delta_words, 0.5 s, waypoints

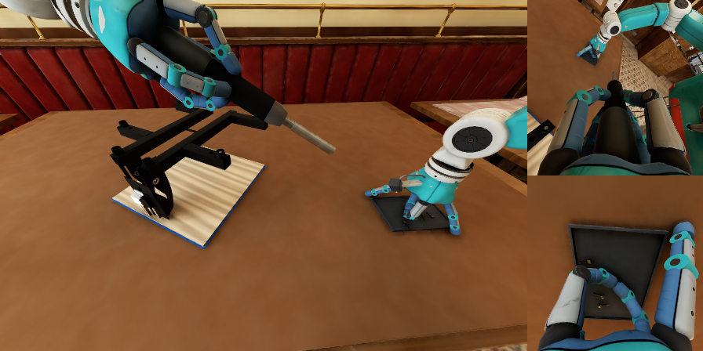R 349 354 258, 0 100 0, 61 0 79, 0, tips 0 -6 110, 90 0 114, 0 6 110, -88 0 115. L -43 55 221, 87 46 -17, 45 -89 -10, 22, tips 0 17 123, 17 0 123, 0 -18 122, -18 0 123. Base. Head 12 42. Camera 1115, 0 67 74, 100 0 0

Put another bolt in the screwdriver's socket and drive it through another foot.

R down 2 near 1 ccw 1t500506496i494500504m500489493r507500504 L up 1 close 14t500469477i459502463m500539468r542503463 B500500500 E501500
